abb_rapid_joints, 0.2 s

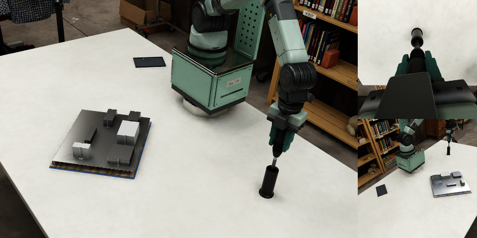R joints -73 46 -2 85 2 49 58, 178 500 963, 1 0 -100, 21 -98 0, 33. Camera 1040 1033 1687, -54 -62 -57, -78 62 7
MoveAbsJ [-73.1,45.7,-2.3,84.9,2.1,49.4,58.5], vmax, fine, tool0;
g_MoveTo 33.0;

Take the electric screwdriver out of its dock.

MoveAbsJ [-72.8,41.5,-2.5,84.2,2.0,54.3,58.5], vmax, fine, tool0;
g_MoveTo 0.0;
